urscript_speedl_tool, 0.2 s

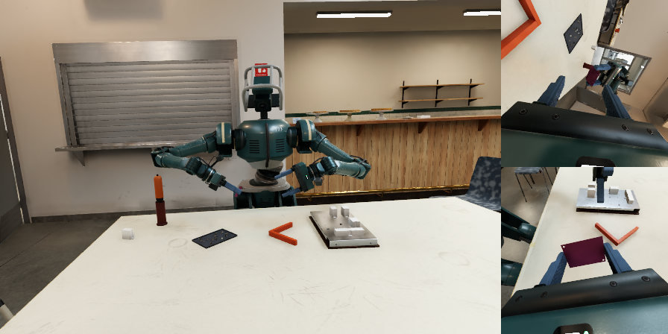R -68 313 1185, 83 55 6, 20 -20 -96, 69. L 116 291 1152, -93 36 -6, -36 -93 -2, 70. Base. Camera 467, -1 18 98, 100 4 0

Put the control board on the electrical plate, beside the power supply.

speedl(in_tool([0.083, 0.133, 0.018, -0.23, 1.28, 0.55]), a=5) # right
rq_move(107) # right
speedl(in_tool([0.008, 0.103, 0.155, -1.02, 0.02, -0.04]), a=5) # left
rq_move(92) # left
set_base([0.000, 0.000, 0.00])
